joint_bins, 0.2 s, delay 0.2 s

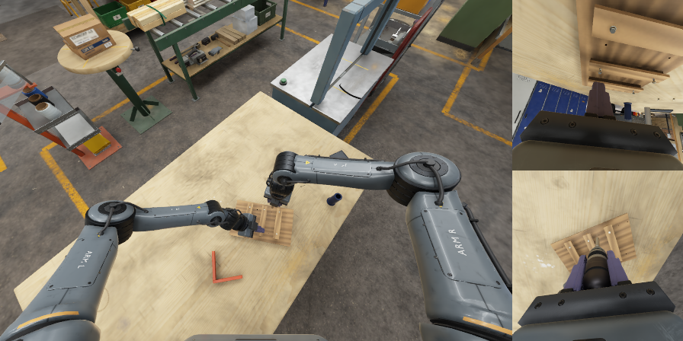R joints 81 21 -108 97 -69 -11 6, 425 -80 209, 0 1 -100, -36 -93 -1, 35. L joints 55 27 -113 90 -22 0 39, 321 -22 77, -12 -63 -76, 98 -18 0, 0. Torso joints 576. Base. Head 0 64. Camera 222 0 928, 44 0 -90, 0 -100 0

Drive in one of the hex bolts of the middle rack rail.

125 124 127 122 130 127 127 0 128 128 128 128 128 128 128 0 128 128 128 128 128 128
